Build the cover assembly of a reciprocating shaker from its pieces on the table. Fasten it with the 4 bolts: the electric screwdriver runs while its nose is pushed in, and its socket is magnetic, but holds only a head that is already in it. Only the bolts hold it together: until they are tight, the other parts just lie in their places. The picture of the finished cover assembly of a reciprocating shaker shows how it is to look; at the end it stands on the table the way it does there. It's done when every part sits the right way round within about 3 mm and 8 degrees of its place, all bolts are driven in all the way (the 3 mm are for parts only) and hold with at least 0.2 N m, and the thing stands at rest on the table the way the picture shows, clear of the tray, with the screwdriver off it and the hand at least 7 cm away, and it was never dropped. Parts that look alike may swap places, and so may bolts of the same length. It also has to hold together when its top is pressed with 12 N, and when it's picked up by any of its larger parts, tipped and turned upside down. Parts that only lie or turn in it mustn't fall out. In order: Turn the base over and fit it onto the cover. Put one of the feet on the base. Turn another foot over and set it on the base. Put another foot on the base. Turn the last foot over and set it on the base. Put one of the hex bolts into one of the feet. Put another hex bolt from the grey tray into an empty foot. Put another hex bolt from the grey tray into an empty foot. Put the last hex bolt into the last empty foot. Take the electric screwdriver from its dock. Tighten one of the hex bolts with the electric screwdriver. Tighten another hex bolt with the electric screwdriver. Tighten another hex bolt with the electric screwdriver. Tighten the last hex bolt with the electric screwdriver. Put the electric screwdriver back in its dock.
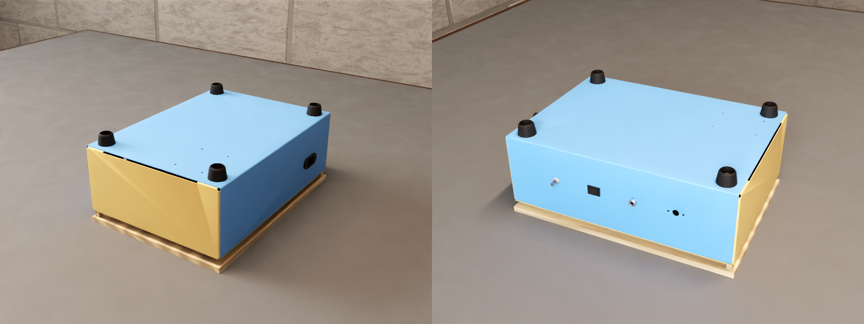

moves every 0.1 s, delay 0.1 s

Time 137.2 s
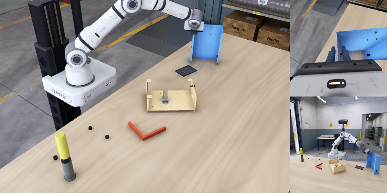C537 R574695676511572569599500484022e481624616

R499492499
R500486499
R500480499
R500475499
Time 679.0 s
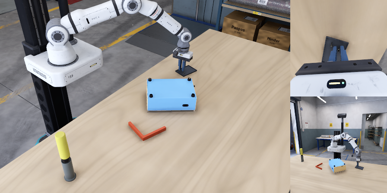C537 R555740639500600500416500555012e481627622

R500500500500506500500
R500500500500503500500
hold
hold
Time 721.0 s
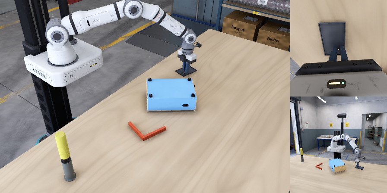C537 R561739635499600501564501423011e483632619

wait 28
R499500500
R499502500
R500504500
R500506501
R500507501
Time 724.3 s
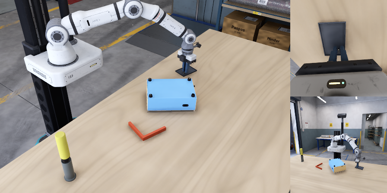C537 R561740635500600500564501423011e483633619

R499506501
hold
hold
R500500500500500500489
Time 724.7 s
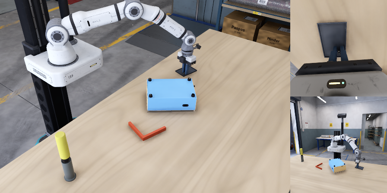C537 R560742635500600500564501423011e483634619

hold
hold
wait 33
R500498499
R500494499
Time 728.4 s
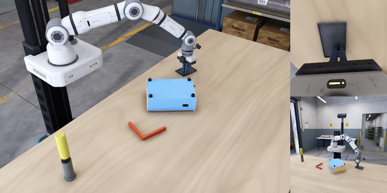C537 R561742635500600500564501423006e483634619

R500485497502500498500
R499476495505499496500
R499466489508499493500
R500462483511498491500
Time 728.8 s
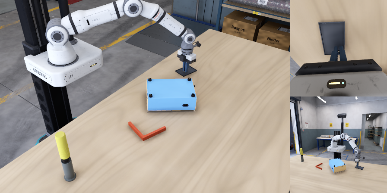C537 R561737634502600504564501423006e482628618

R500462475512498489500
R499466470513498489500
R499471468512499489500
R500474468511499489500
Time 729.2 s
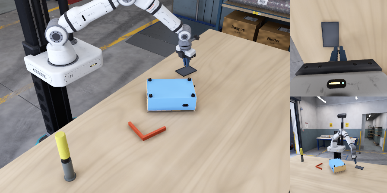C537 R560722625516597520567504426006e476610607

R500479468510499490500
R501482467510498490500
R501485465511498490500
R501485462511498490500
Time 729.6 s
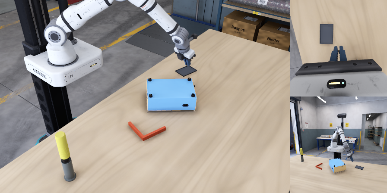C537 R560713612530589535569505427006e471602596

R501486459511499489500
R501487457512498489500
R499489455513498488500
R498490453514498487500
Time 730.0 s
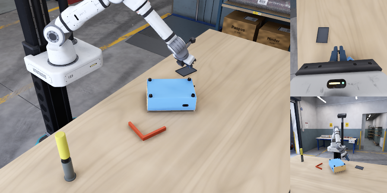C537 R561707596541577549571506430006e468601582

R498490453514498487500
R499491453514498487500
R500493453513499487500
R499497453513499487500
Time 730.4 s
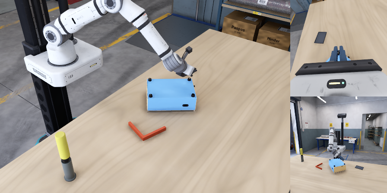C537 R560703576552557564574507433006e467606566

R499500453514498487500
R499504454514498487500
R499509460512498488500
R500513467510499490500
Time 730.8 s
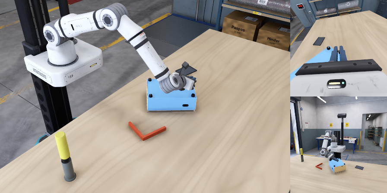C537 R560702559558537573577506436006e466621550

R501517478508499492500
R501518487505500495500
R500515495
R499510500501500499500
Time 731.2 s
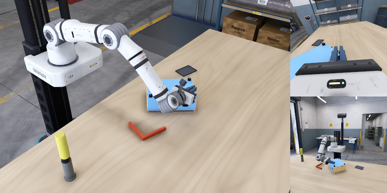C537 R560709546560518578578504438006e467638542

R500506501
R501504501500500500500
hold
hold
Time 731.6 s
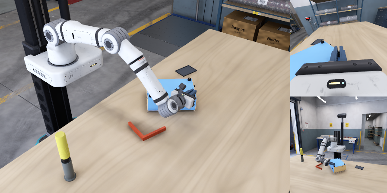C537 R560712546561517578578503438006e467641542

R500500500
hold
hold
hold
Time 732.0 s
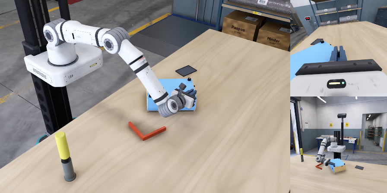C537 R560713546561517578578503438006e467641542

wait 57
R499501501
R499502501
R499502500
R500502500
hold
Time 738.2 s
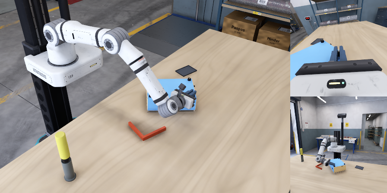C537 R560713546561517578578503438006e467642542

R500501500
hold
hold
hold
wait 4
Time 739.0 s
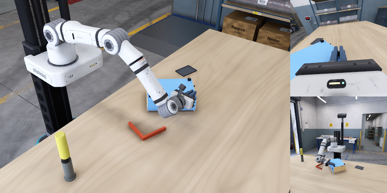C537 R560714546561517578578503438006e467642542

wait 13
R499500500500500500514
R499500500500500500505
R500499500
hold
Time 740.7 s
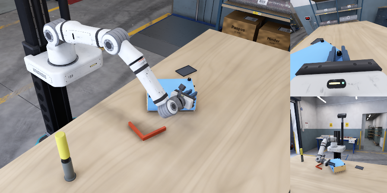C537 R560714546561517578578503438020e467642542

hold
hold
hold
hold
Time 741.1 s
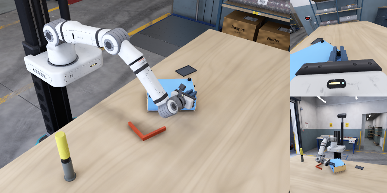C537 R560714546561517578578503438011e467642542

hold
hold
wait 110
R499497500
R499494500499500500540
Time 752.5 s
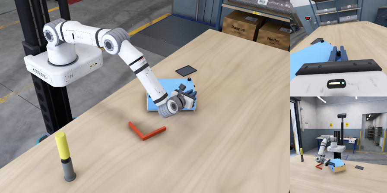C537 R560714546561517578578504438011e467642542

R496488497498498500540
R491482493496496499540
R483476487493494499540
R475472481491492498540
